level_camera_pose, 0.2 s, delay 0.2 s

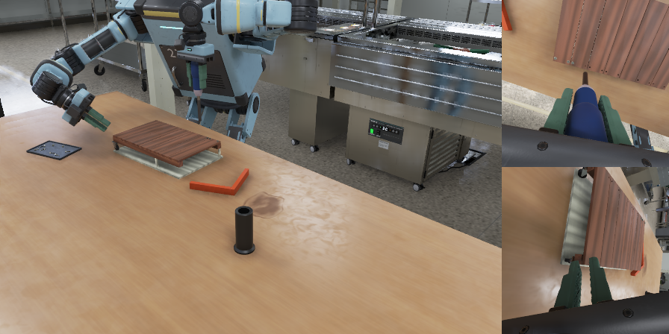R -476 533 1389, 78 62 -5, 62 -79 -7, 12. L -165 390 1371, 1 100 -1, -80 1 61, 34. Base. Camera 619, 0 44 90, 100 0 0
R381633597578562495562421493012 L459597593501600499420501561034 B500500500

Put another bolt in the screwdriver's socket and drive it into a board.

R373636596565576498569443544012 L459597593501600499420501560020
